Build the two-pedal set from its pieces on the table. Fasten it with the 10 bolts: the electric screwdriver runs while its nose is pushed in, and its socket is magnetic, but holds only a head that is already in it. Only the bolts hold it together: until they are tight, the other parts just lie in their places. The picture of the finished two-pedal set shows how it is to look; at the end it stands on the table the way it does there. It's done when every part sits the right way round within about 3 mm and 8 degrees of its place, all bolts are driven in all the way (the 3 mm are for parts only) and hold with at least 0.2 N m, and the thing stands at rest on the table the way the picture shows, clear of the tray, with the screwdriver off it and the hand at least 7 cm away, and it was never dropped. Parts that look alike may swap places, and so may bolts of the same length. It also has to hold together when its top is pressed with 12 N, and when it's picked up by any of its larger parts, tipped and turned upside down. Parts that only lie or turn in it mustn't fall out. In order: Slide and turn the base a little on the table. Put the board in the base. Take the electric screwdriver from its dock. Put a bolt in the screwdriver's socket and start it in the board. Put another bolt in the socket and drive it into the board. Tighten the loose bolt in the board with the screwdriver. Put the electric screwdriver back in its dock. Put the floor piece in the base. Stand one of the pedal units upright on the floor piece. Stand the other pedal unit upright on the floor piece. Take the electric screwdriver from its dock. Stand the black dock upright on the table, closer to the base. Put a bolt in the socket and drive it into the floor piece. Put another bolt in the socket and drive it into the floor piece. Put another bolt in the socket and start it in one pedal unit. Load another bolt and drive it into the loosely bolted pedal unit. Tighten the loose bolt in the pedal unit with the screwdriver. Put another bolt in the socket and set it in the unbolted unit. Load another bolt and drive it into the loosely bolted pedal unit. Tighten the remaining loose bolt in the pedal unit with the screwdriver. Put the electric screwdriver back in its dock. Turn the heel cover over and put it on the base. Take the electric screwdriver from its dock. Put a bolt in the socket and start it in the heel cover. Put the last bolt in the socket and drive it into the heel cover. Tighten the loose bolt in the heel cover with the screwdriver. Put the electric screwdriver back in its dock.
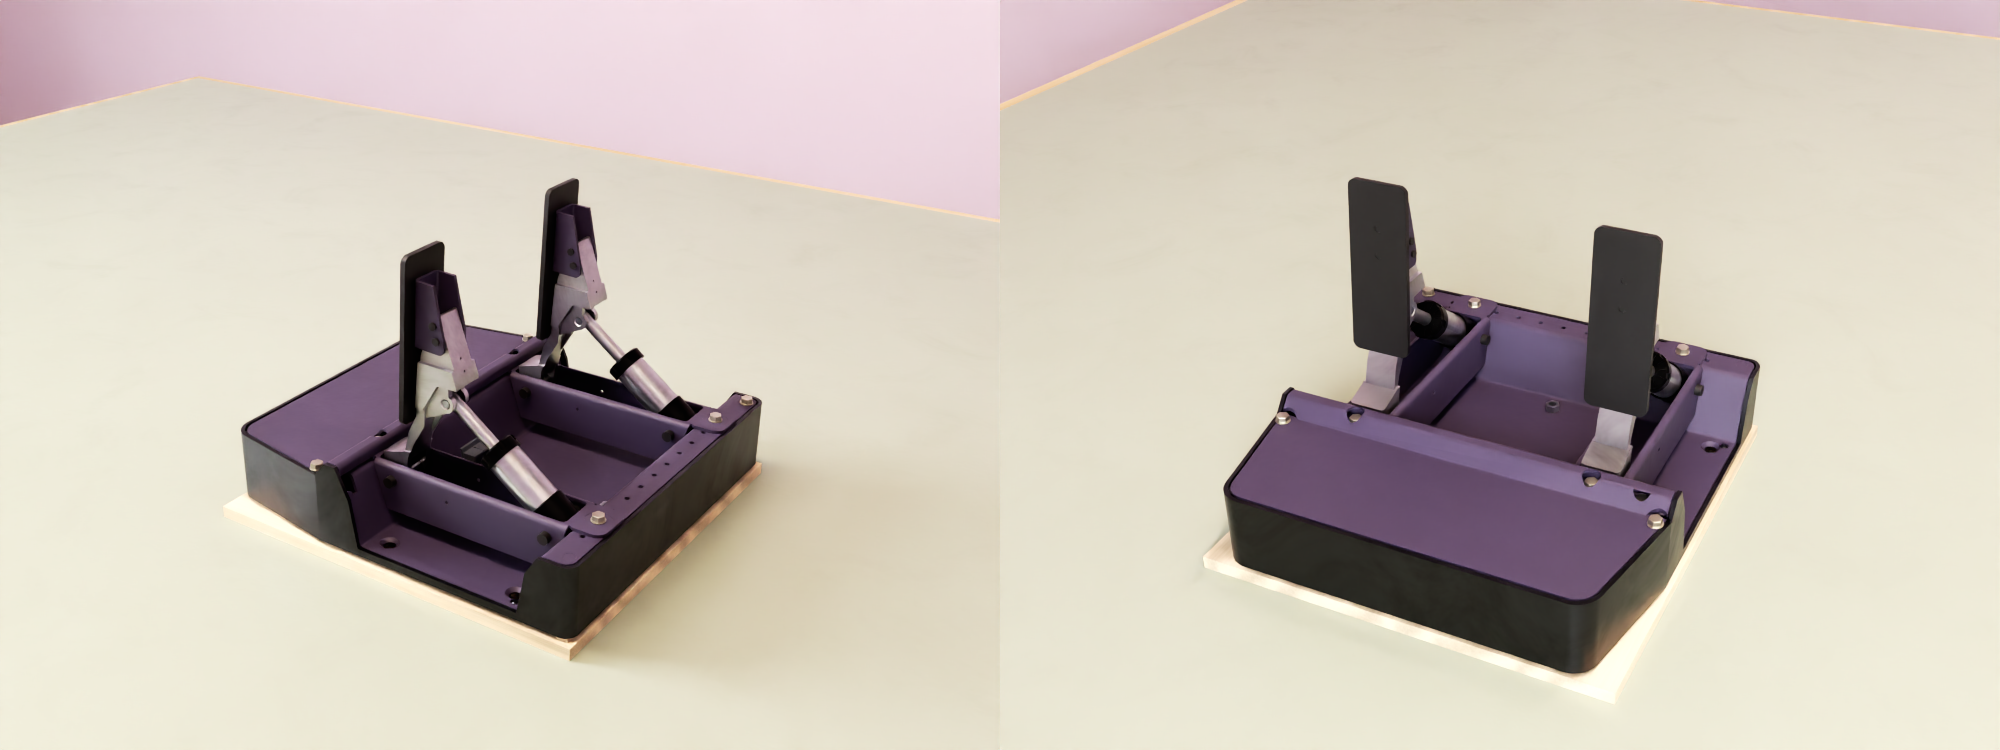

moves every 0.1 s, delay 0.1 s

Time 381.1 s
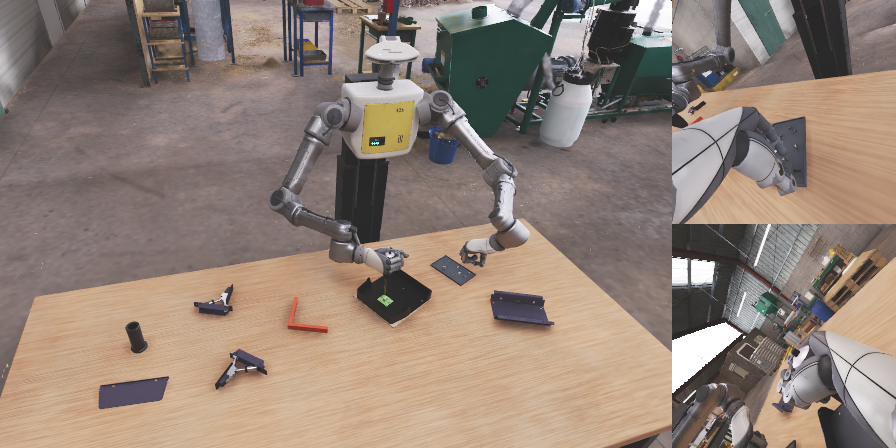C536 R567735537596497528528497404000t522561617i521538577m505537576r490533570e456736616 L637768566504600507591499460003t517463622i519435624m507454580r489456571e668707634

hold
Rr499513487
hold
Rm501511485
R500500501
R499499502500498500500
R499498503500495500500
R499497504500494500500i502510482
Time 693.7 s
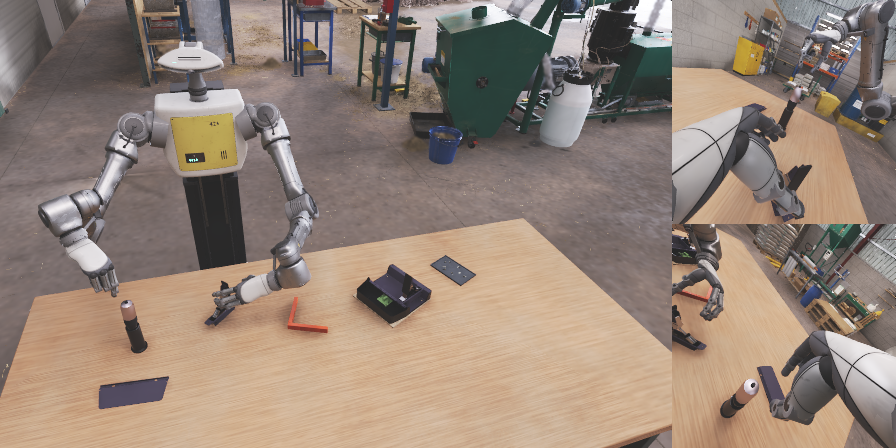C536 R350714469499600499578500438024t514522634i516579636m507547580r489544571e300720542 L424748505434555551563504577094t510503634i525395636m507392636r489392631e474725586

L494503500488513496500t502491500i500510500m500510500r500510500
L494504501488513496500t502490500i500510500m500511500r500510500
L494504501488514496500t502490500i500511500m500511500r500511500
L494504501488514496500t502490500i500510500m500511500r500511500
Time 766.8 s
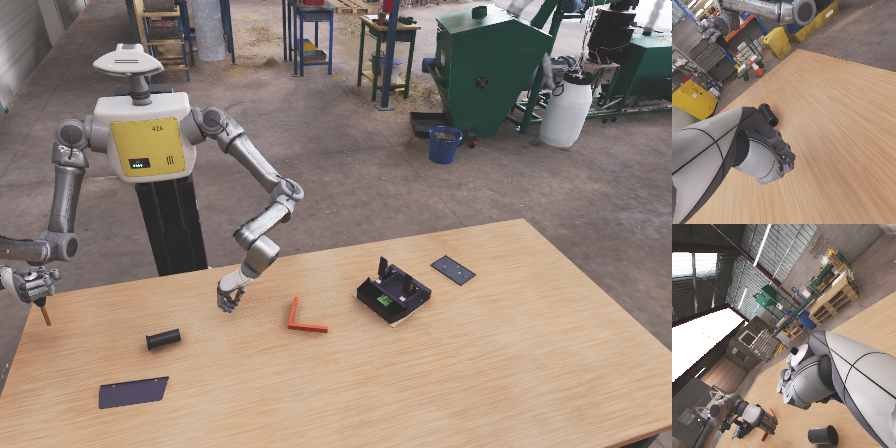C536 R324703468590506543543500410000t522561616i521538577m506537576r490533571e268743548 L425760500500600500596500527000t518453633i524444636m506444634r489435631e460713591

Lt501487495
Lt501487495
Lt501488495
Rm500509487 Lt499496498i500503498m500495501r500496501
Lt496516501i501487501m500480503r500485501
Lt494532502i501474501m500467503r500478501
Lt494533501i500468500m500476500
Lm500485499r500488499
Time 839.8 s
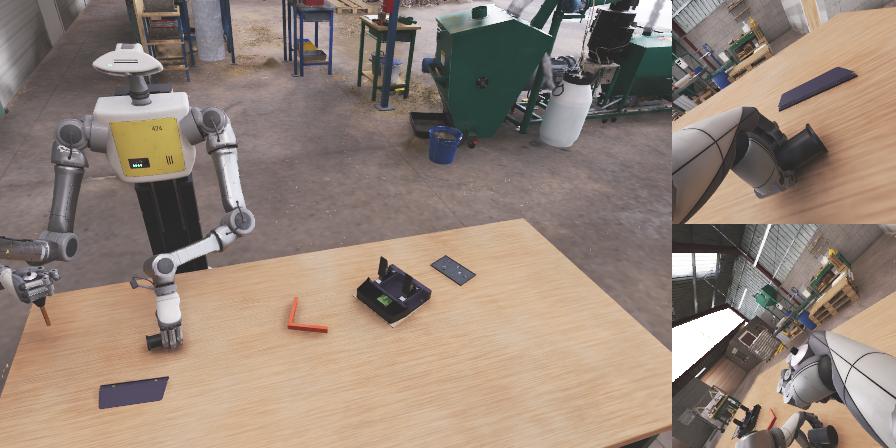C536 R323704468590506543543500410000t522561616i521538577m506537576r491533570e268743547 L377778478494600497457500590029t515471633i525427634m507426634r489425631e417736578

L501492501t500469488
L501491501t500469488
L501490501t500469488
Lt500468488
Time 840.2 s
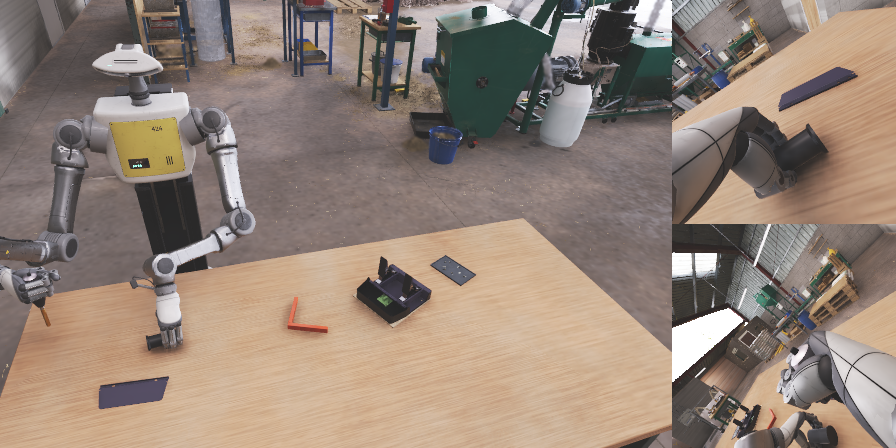C536 R323704467590506543543500410000t522561616i521538577m506537576r490533570e268743548 L377777478494600498457499590029t515471633i524427635m507426635r489425631e417736579

Lt500469489
Lt503468488m499509497r499505499
Lt503468488
Lt503468488i499517495
Lt503468488r500506498
Lt503469488
Rr500511486 Lt503469489
Lt503469489
Lt503469489i498516495
Rm501510487 Lt503469489m500509497
Lt503470489
Lt503470489
Lt503470489
Lt503471489r500505499
Lt503471489
Lt503471489
Rm500509486 Lt503471489r500506498
Lt503471489
Lt503471489
Lt503471489
Lt503471489
Lt503471489
Lt503471489i499516495
Rm499510487 Lt503471489
Lt503471489
Lt503471489
Lt503471489
Lt502471489
Lt502471489
Lt502471489
Lt503471489r500505499
Rm500510487 Lt503471489
Lt503471489
Lt503471489r500506498
Lt503471489
Lt503471489
Lt503471489
Lt503471489
Lt503471489
Lt503471489
Lt503471489
Lt503471489
Rm501509487 Lt503471489
Lt503471489
Lt503471489
Rr501511486 Lt503471489
L501489501t503471489
L501488501t503471489
L500486501t503471489r500505499
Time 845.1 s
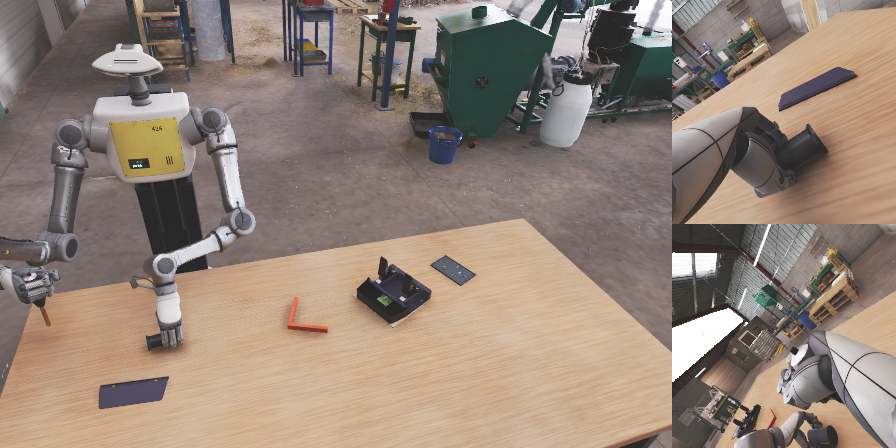C536 R323704467590506543543500410000t522561616i521538577m506537576r491533570e268743548 L377777478493600498457499590029t515471634i525426635m506426635r488425632e417736579

Rm500510487r500511486 L500485501t503471489
L500484500t503471489
L501483500t503471489
Lt503471489r500506498
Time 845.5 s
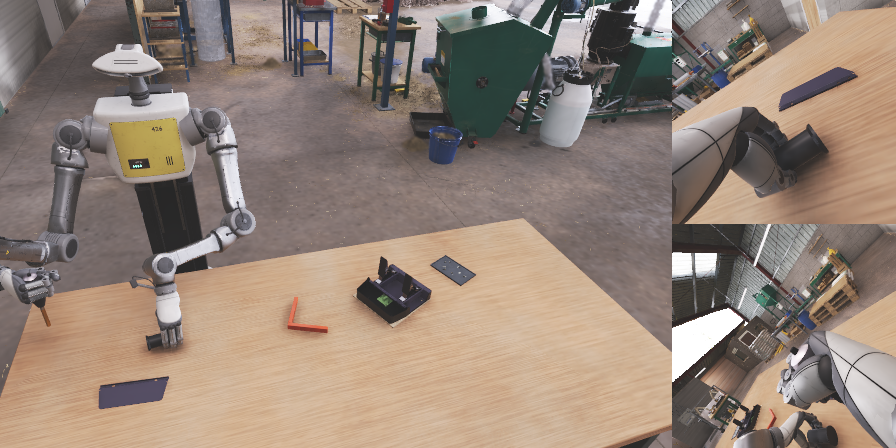C536 R323704467590506543543500410000t522561616i521538577m506537576r491533570e268743548 L377777478493600498457499590029t515471634i525426635m506426635r488425632e417736579

Rm499509487 Lt503471489
Rr499511486 L501476501t503471489i498516495
Lt503471489r500505499
Lt503471489
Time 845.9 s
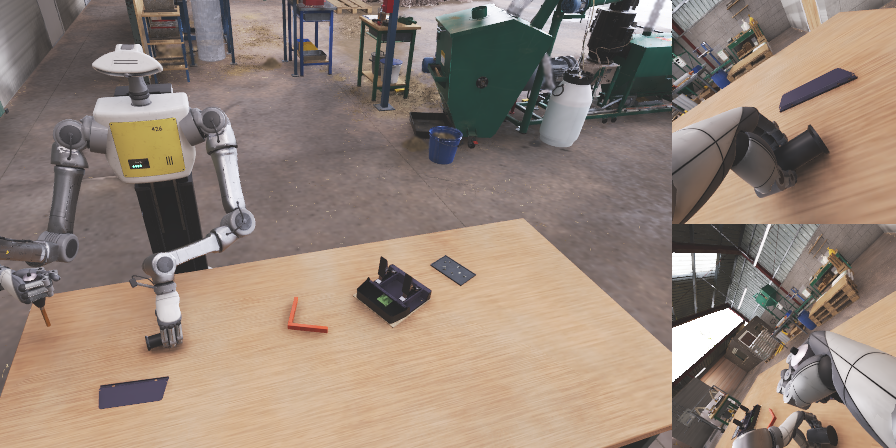C536 R323704467590506543543500410000t522561616i521538577m506537576r491533570e268743548 L377775478493600499457498590030t515471634i525425635m506426636r488425632e417736578

Lt503471490
Lt503471489
Lt503471489
Lt503471489
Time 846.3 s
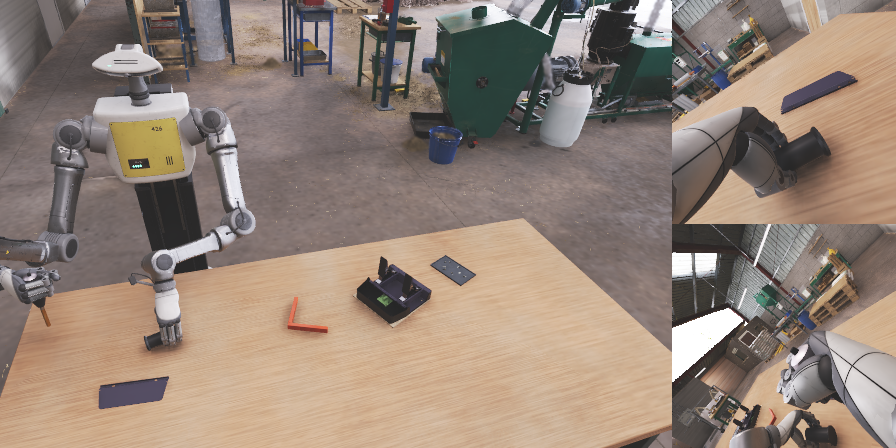C536 R323704467590506543543500410000t522561616i521538577m506537576r490533571e268743548 L377774478493600499457498590030t515471634i524425635m506425636r488425632e417736578

Lt503471489
Lt503471489
Rm500510487 Lt503471489
Lt503471489
Lt503471489
Lt503471489
Lt503471489
Lt503471489
Lt503471489
Lt503471489
Lt503471489
Lt503471489
Rm501509486 Lt503471489
Lt503471489
Lt503471489
Lt503471489
Lt503471489
Lt503471489
Rm500510487 Lt503471489
Lt503471489
Lt503471489
Lt503471489
Lt503471489
Lt503471489
Rr500511487 Lt503471489
Lt503471489
Lt503471489
Rm499509487 Lt503471489
Lt503471489
Lt503471489
Lt503471489
Lt503471489
Ri501509484 Lt503471489
Rr500511486 Lt503471489
Lt503471489
Rm500510487 Lt503471489
Lt503471489
L502485500t503471489
L503485501t503471489
L506485502t503471489
L509485504t503471489
L512485506t503471489
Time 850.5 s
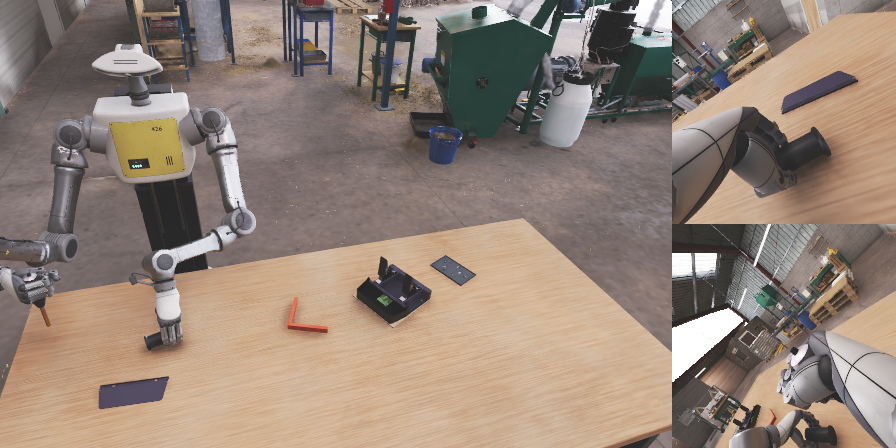C536 R323704467590506543543500410000t522561616i521538577m506537576r490533571e268743548 L378774479493600498457499590030t515471634i524425635m506425636r488425632e418736579

L516485508t503471489r500506498e512499504
L519486509t503471489e515499506
L522486511t503470489
L523485511t503470489e517497509
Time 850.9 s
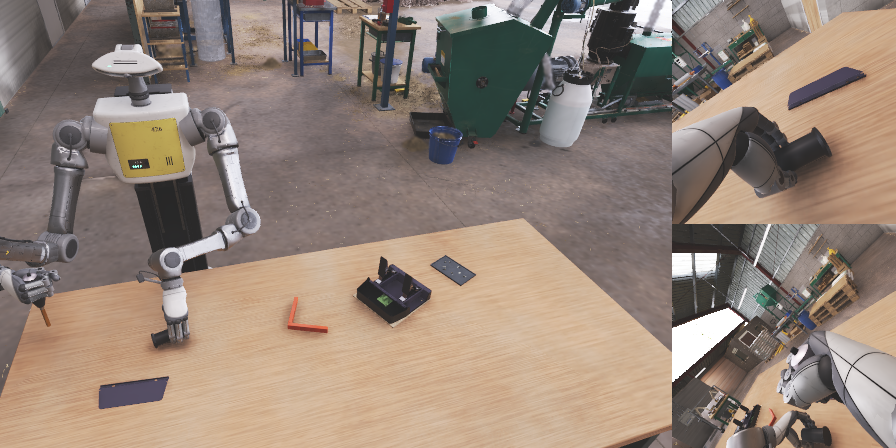C536 R323704467590506543543500410000t522561616i521538577m506537576r490533571e268743548 L383774481493600498458499591031t515472634i524425635m506425636r488425632e422737581

L524485512t503470489
Rr500510486 L523485511t503470489r500505499e517497509
Rm501509486 L523486511t503470489e517497509
Ri500509485 L524487510t503470489e517496509
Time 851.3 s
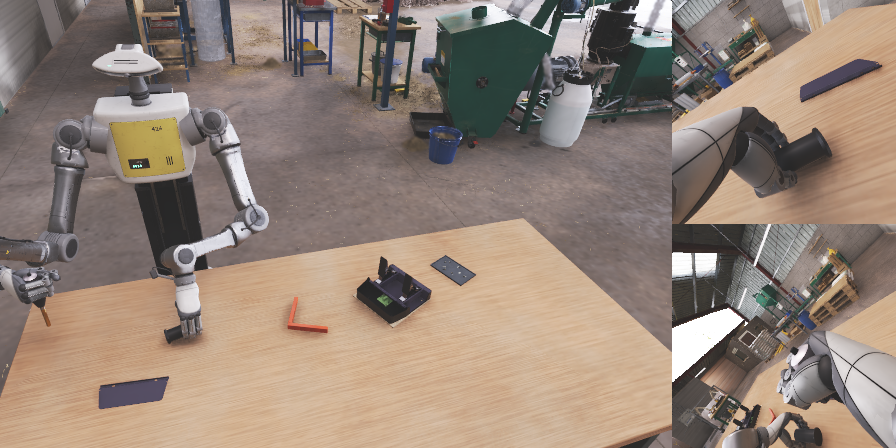C536 R323704467590506543543500410000t522561616i521538577m506537576r490533571e268743548 L392773486493600498458499591031t515472634i524425635m506425636r488425632e429738587

L524486510t503470489e517496509
L524485511t503470489e517496509
L525486511t503470489e517496510
L525486512t503470489e517495511
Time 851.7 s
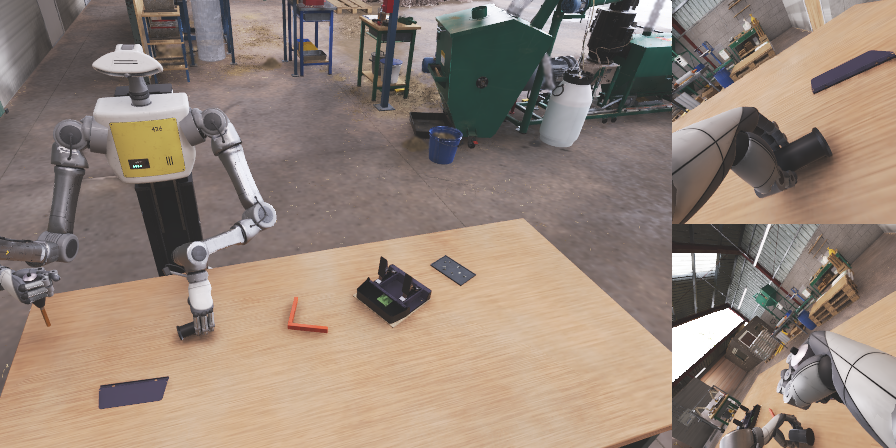C536 R323704467590506543543500410000t522561616i521538577m506537576r490533570e268743548 L400774489493600498458499591031t515472634i524425635m506425636r488425632e435738592

Rm500510487 L525486512499500499500t503470489e517494511
L524486511t503470489e516494511
L524486511t503470489r500506498e515494510
L524486511t503470489e516494511
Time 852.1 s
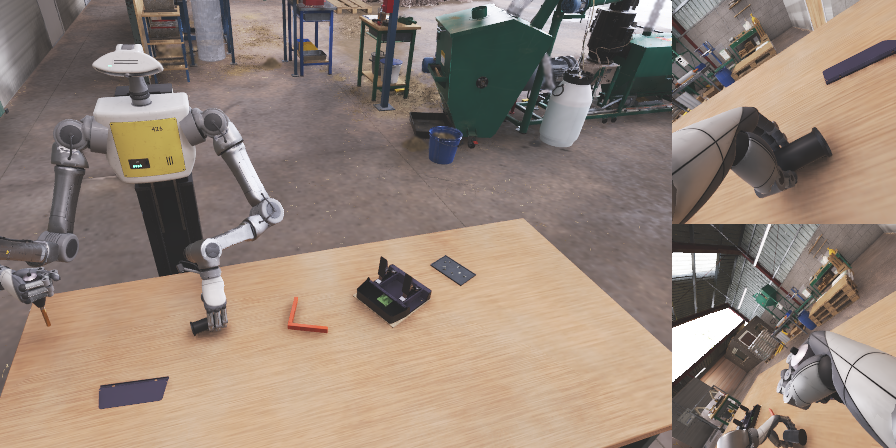C536 R323704467590506543543500410000t522561616i521538577m506537576r490533570e268743548 L409774494493600498458499591031t515472634i524425635m506425636r488425632e441737598

L524487512t503470489e516494511
L525486512t503470489e516493511
L525486511t503470489e515492511
Rm499509487 L525486511t503470489e515492510
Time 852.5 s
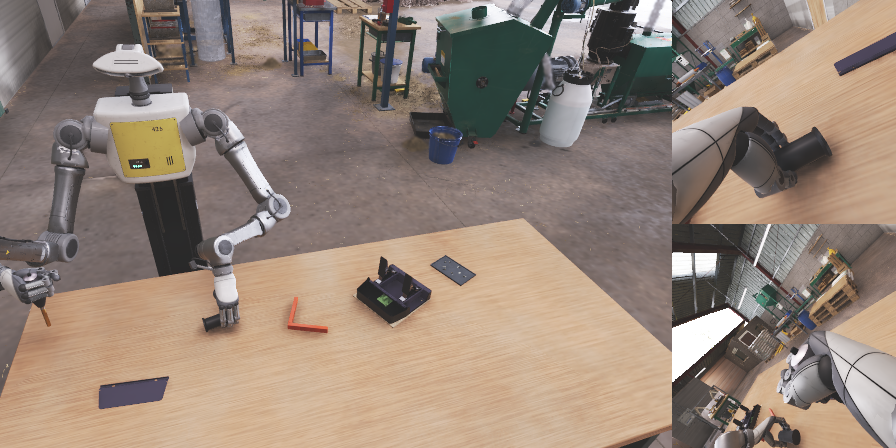C536 R324704467590506543543500410000t522561616i521538577m506537576r490533570e268743548 L419774499493600498458499591031t515472634i524425635m506425636r488425632e448736605

L524486511t503470489e515492510
L524486511t503470489e515492510
L523485510t503470489e513491509
L520485509t503470489e512491508
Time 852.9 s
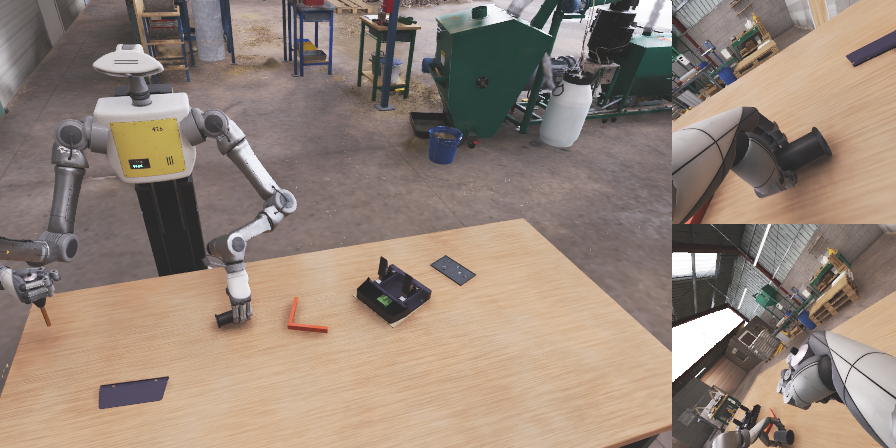C536 R324704467590506543543500410000t522561616i521538577m506537576r490533570e268743548 L427774502493600498458499591031t515472634i524425635m506425636r488425632e452735610

L517485508t503470489e510492506
L513486506t503470489e508494503
L510486504t503470489e506494501
L507486502t503470489e505494499
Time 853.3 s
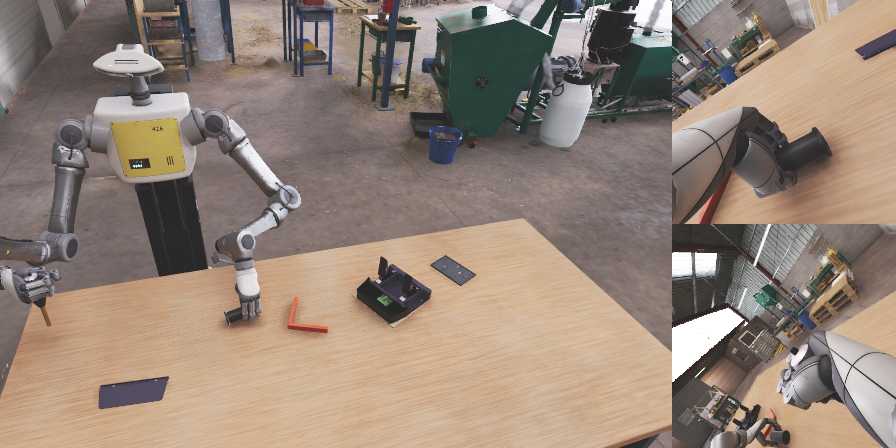C536 R324704467590506543543500410000t522561616i521538577m506537576r490533570e268743548 L434774505493600498458499591031t515472634i524425635m506425636r488425632e456733614

Rm500510487 Lt503470489e504495497
Lt503470489e503496496
L502485500t503470489e502496495
Lt503470489e502496495
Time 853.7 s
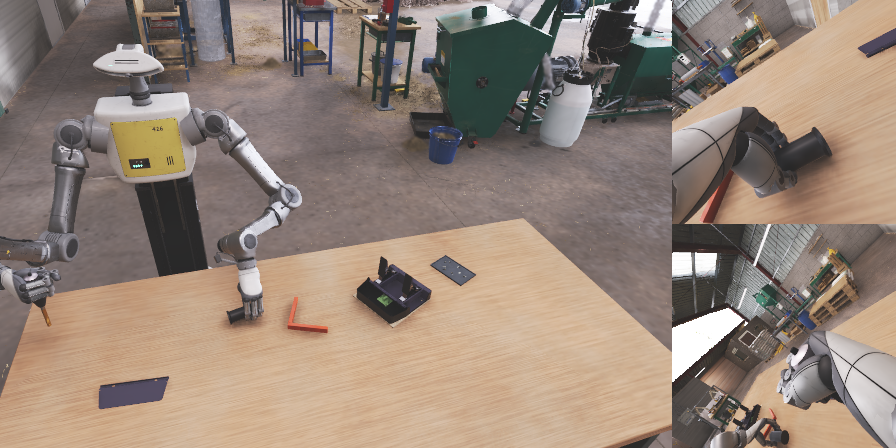C536 R324704467590506543543500410000t522561616i521538577m506537576r490533570e268743548 L435774506493600498458499591031t515472634i524425635m506425636r488425632e456733615

Lt503470489e503496495
Lt503470489e503496495
Lt503470489e502496495
Lt503470489e502496496
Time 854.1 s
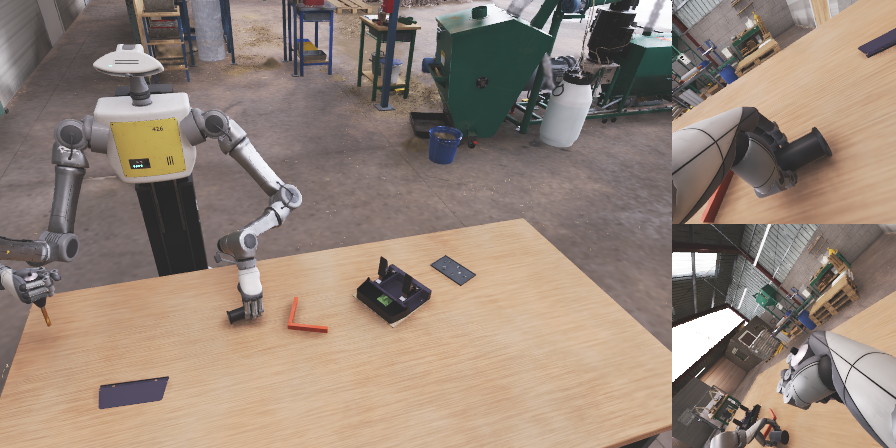C536 R324704467590506543543500410000t522561616i521538577m506537576r490533570e268743548 L435774506493600498458499591031t515472634i524425635m506425636r488425632e457733615

Lt503470489e502496495
Lt503470489e502496495
Lt503470489e502496495
Rm501509486 Lt503470489e502496495
Lt503470489e503496495
Lt503470489e503496495
Lt503470489e502496495
Lt503470489e502496495
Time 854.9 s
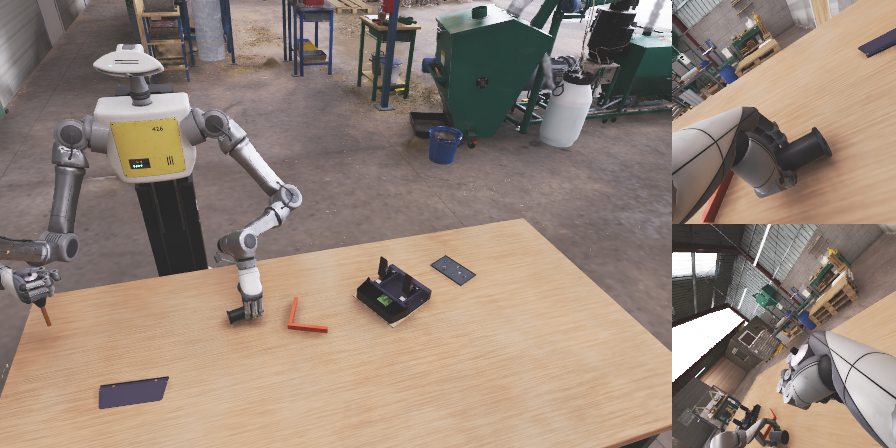C536 R324704467590506543543500410000t522561616i521538577m506537576r490533570e268743548 L435774506493600498458499591031t515472634i524425635m506425636r488425632e456733615

Lt503470489e502496495
Rm500510487 Lt503470489e502496495
Lt503470489e502496495
Lt503470489e502496495
Lt503470489e503496495
Lt503470489e503496495
Lt503470489e502496495
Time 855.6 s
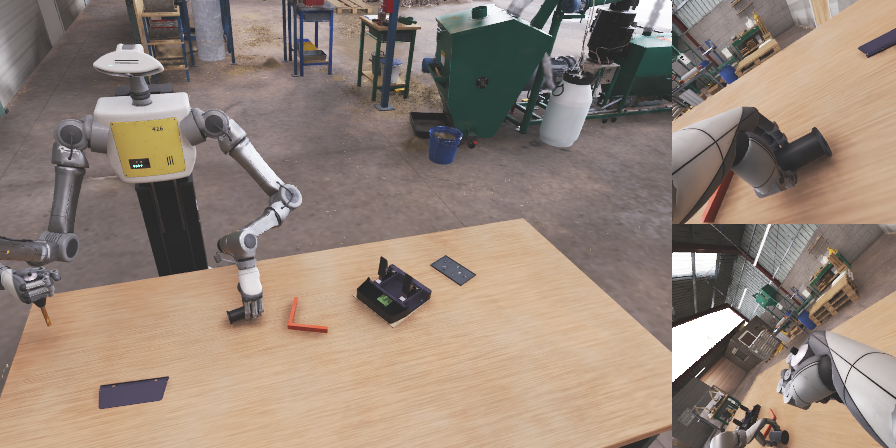C536 R324704467590506543543500410000t522561616i521538577m506537576r490533570e268743548 L435774506493600498458499591031t515472634i524425635m506425636r488425632e457733615

Rr499510486 Lt503470489e502496496
Lt503470489e502496496
Rm499509487 Lt503470489e502496495
Lt503470489e502496495
Lt503470489e502496495
Lt503470489e503496495
Lt503470489e503496495
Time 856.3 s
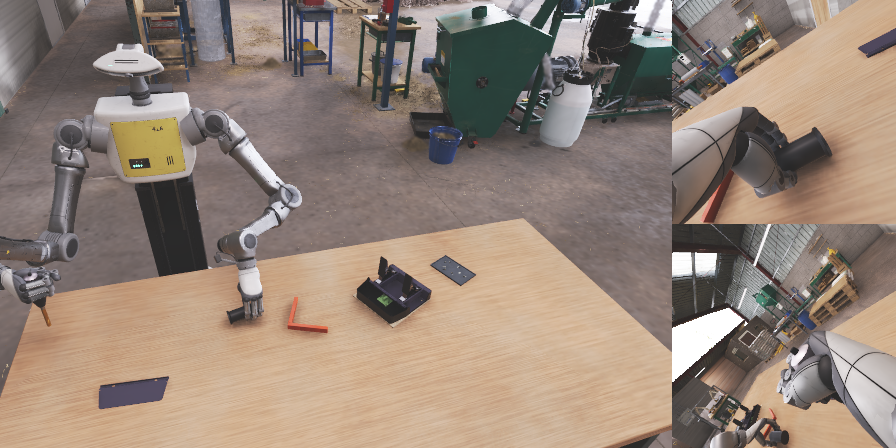C536 R324704467590506543543500410000t522561616i521538577m506537576r490533570e268743548 L435774506493600498458499591031t515472634i524425635m506425636r488425632e456733615

Rr500510486 Lt503470489e502497495
Lt503470489e502496495
Rm500510487 Lt503470489e502496495
Lt503470489e502496495
Lt503470489e502496495
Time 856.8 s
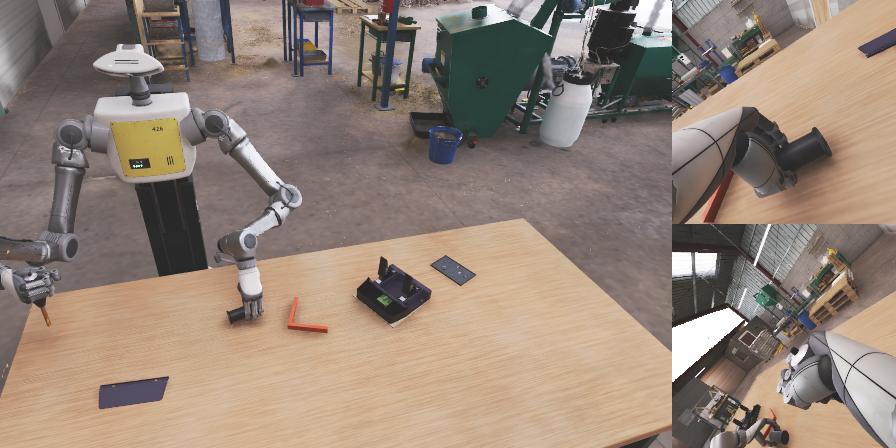C536 R324704467590506543543500410000t522561616i521538577m506537576r490533570e268743548 L435774506493600498458499591031t515472634i524425635m506425636r488425632e456733615

Lt503470489e502496495
Lt503470489e502496495
Lt503470489e502496495
Lt503470489e503496495
Rr501511486 Lt503470489e503496495
Rm501509487 Lt503470489e502496495
Lt503470489e502496495
Lt503470489e502496495
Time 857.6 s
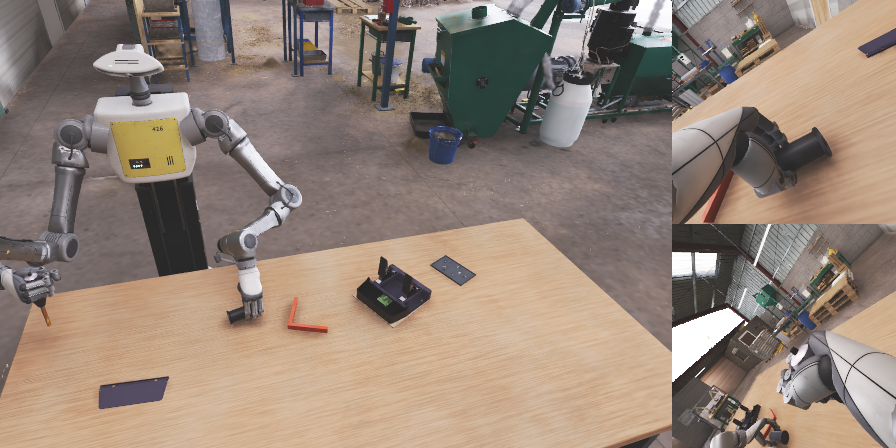C536 R324704467590506543543500410000t522561616i521538577m506537576r491533570e268743548 L435774506493600498458499591031t515472634i524425635m506425636r488425632e456733615

Ri501509485 L501485499500500498500t503470489e502496493
L500484498500500496500t503470489e501495490
Rr500510486 L499482498502500494500t503470489e501494486
L497481498503500492500t503470489e500493482
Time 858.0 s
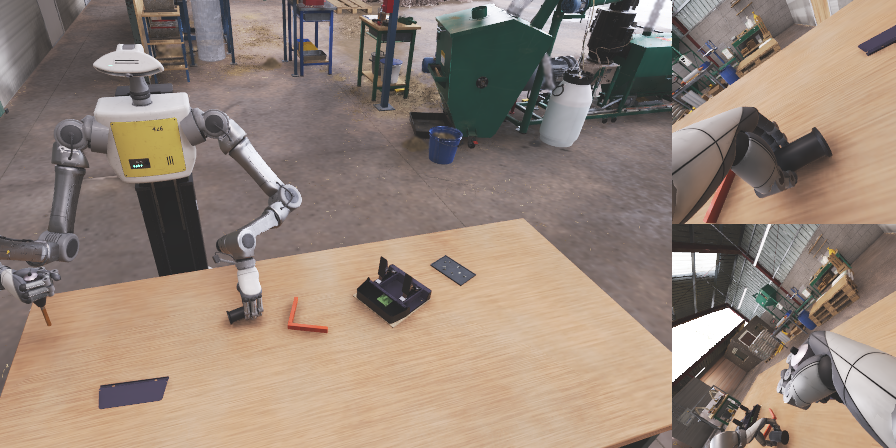C536 R324704467590506543543500410000t522561616i521538577m506537576r491533570e268743548 L435773506496600500458499591031t515472634i524425635m506425636r488425632e456733614

Rm500510487 L495480497504500489500t503470489e498493478
L494480496504500488500t503470489e496493475
Rr499510486 L493480495505500488500t503470489e495493474
L492482495505500488500t503470489e494493474
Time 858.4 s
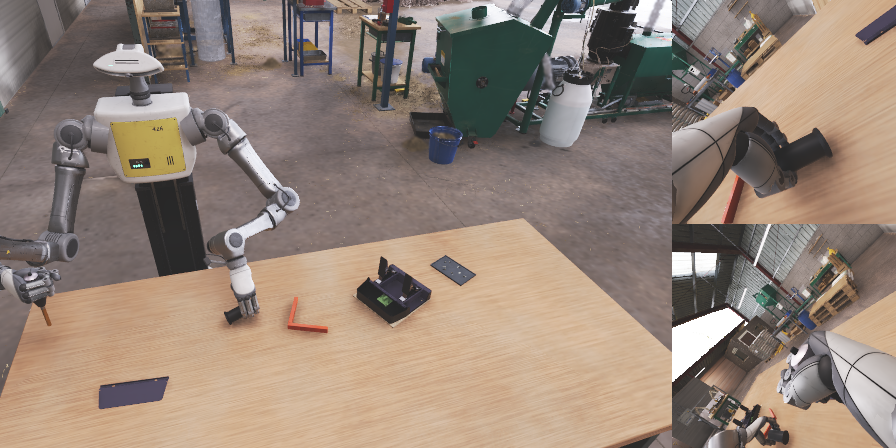C536 R324704467590506543543500410000t522561616i521538577m506537576r491533570e268743548 L433770505511599506458499591031t515472634i524425635m506425636r488425632e455731607

Rm499509487 L492483495505500488500t503470489
L491484496506499488500t503470489e492493474
L490485496506499488500t503469489
L490486496505500488500t503469489
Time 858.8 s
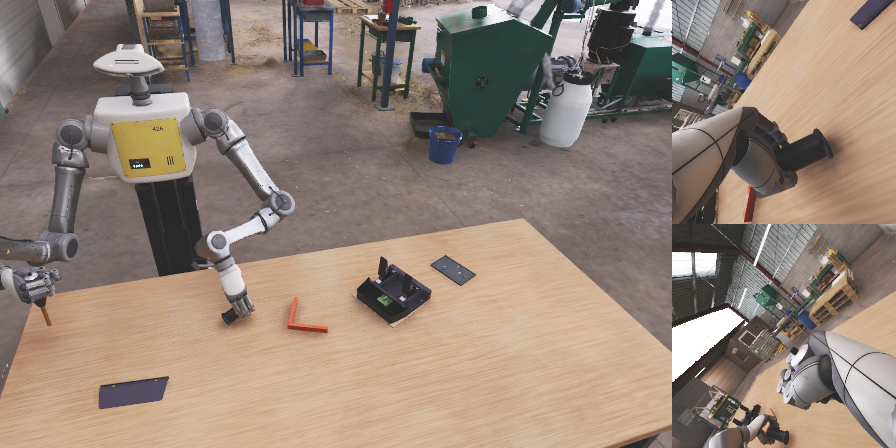C536 R324704468590506543543500410000t522561616i521538577m506537576r490533570e268743548 L430767504528595514458499591031t515472634i524425635m506425636r488425631e451729598

L490488496505500488500t503469489
L490489496506500489500t503469489
R499498502 L490490495506500489500t503469489r501505499
Ri500509485 L491491495505500489500t503469489
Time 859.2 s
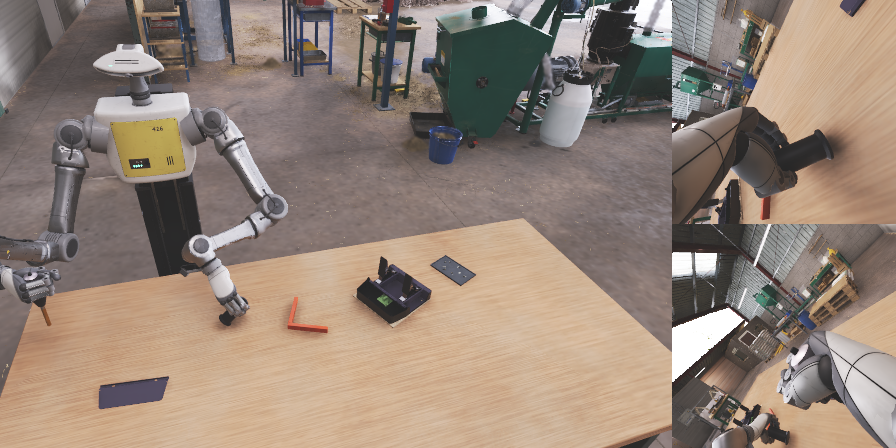C536 R324704468590506543543500410000t522561616i521538577m506537576r490533570e268743548 L427765502544587521458500591031t515472634i524425635m507426636r488425631e446728589

L491492496504500490500t503469489
L493493498504500492500t503469489e490495486
Rm500510487 L495494499503500495500t503469489
L497495500502500497500t503468488i499518494
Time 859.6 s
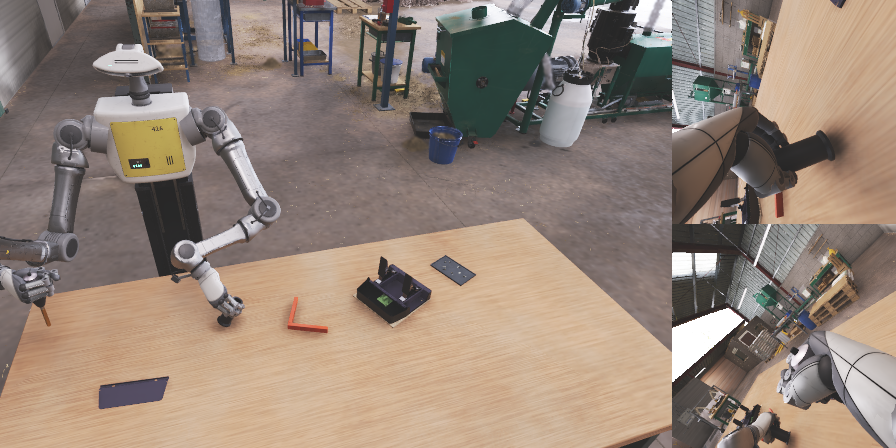C536 R323704467590506543543500410000t522561616i521538577m506537576r490533570e268743548 L425764501555579526458500591030t515472634i524425635m506426635r489426631e441726582

Lt503468488r499505499
Lt503468488i498522493m500510497r500503499
L502509502500500500500t500488495i499510497m500506499r500503500
Rr500511486 Lt498495499i499508499m500504500
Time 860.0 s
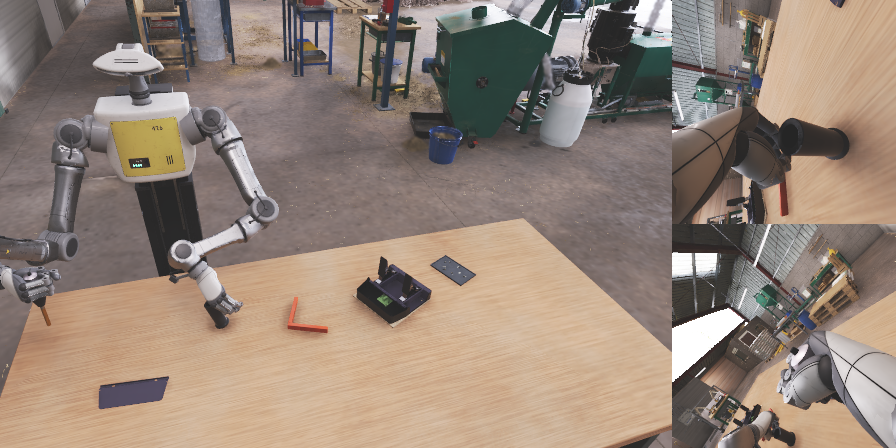C536 R323704468590506543543500410000t522561616i521538577m506537576r490533570e268743548 L424762500557578526458500591000t520447626i524438632m506437632r489431630e439725580

L500496501t498500501i499505500m500500501r500501500
L498491500t498498500i499506499r500501500
R500498502 Lt499497499
Rm501509487 Lt499496499
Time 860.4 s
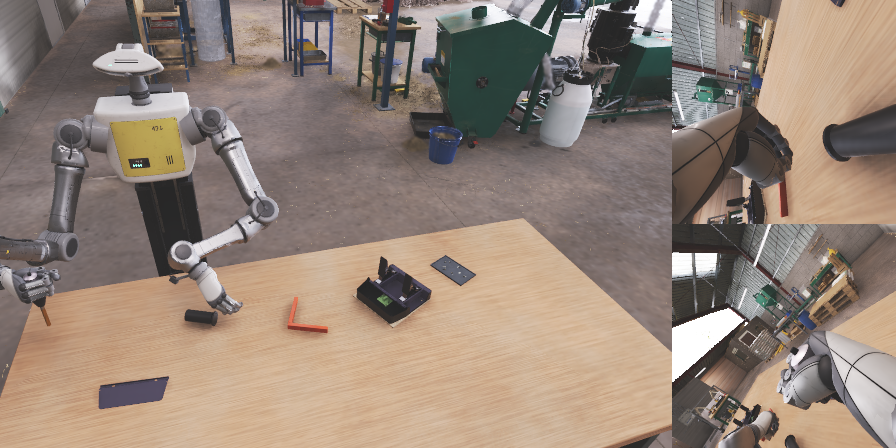C536 R323704468590506543543500410000t522561616i521538577m506537576r490533570e268743548 L424763500557578526458500591000t519449628i524439633m506438633r489433630e439725580

Lt499496499
Lt497517506i501494502m500494503r500498501
Lt496519506i501493502m500493503r500497501
Lt497516504
hold
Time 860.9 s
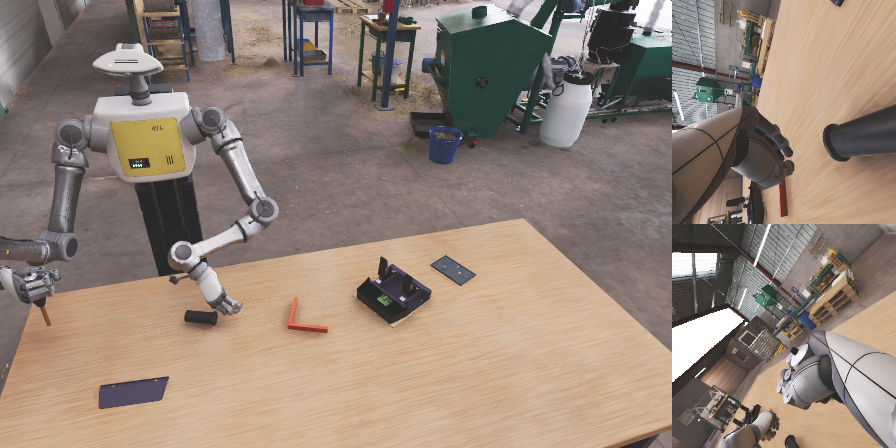C536 R323704468590506543543500410000t522561616i521538577m506537576r490533570e268743548 L424763500557578527458500591012t517461633i524434635m506433635r489432631e439726580

hold
Rm500509486
hold
hold
hold
hold
hold
hold
hold
Rm499510487
hold
hold
hold
hold
hold
hold
Rm500510487
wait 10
Rm501509487
hold
hold
hold
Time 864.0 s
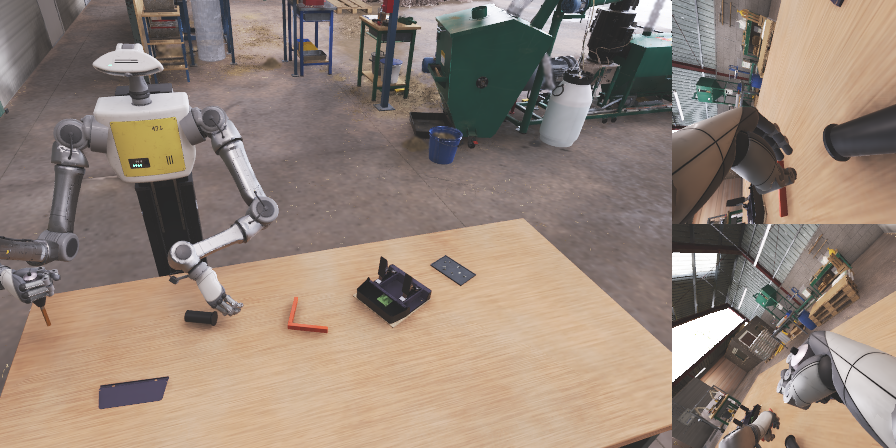C536 R323704468590506543543500410000t522561616i521538577m506537576r490533570e268743548 L424763500557578527458500591020t516467634i525432635m506431636r489431631e439725580

hold
hold
hold
Rm500510487
hold
hold
hold
hold
hold
hold
Rm499509487
hold
Ri501509484
hold
hold
hold
Rr500511487
hold
Rm500509487
hold
hold
hold
hold
hold
hold
hold
Ri500509485
hold
hold
hold
hold
Rm501509486
hold
hold
hold
hold
hold
Rm500510487
hold
hold
hold
Rr499510486
hold
hold
hold
Rm499509487
hold
Rr500511486
hold
hold
hold
hold
Rm500509487
hold
Ri501509485
hold
hold
hold
hold
hold
Rm501509486
hold
hold
hold
hold
Rm500510487
hold
hold
hold
hold
hold
hold
hold
hold
Rm499510487
Ri500509485
hold
hold
hold
hold
hold
hold
hold
Rm500509487
Rr500511487
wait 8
Rm501510487
hold
hold
hold
hold
hold
Rm500509486
L500497501
L500499501
hold
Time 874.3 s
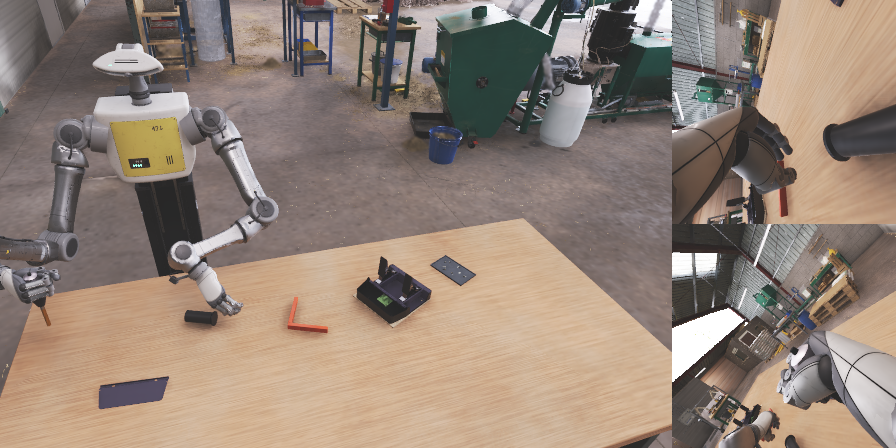C536 R323704468590506543543500410000t522561616i521538577m506537576r490533570e268743548 L424762500557578527458500591020t516467634i525432635m506431636r489431631e439725580

hold
hold
hold
hold
Rm499510487
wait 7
Rm500509487
Rr499510486
hold
hold
hold
hold
Ri501509484r500511486
hold
hold
hold
Rm501509487
hold
hold
hold
hold
hold
hold
Rm500509486
hold
hold
Ri500509485
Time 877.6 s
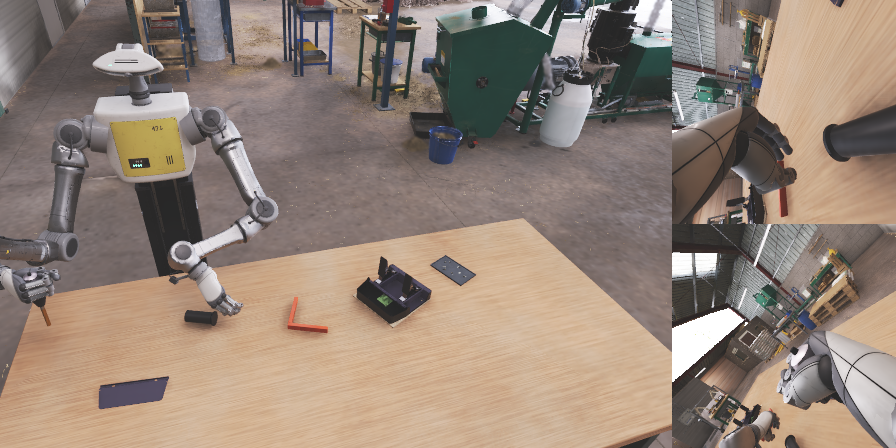C536 R323704468590506543543500410000t522561616i521538577m506537576r490533570e268743548 L424763500557578527458500591020t516467634i525432635m506431636r489431631e439726580

hold
hold
Rm499510487
Rr500511487
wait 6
Rm500510487
hold
L501498502t499503500i500496500m500497500r500497500
L500495502t499507500i500493500m500493500r500493500
L499492501t498510500i500490500m500490500r500490500
L497490501499502502500t498511500i500490500m500489500r500489500
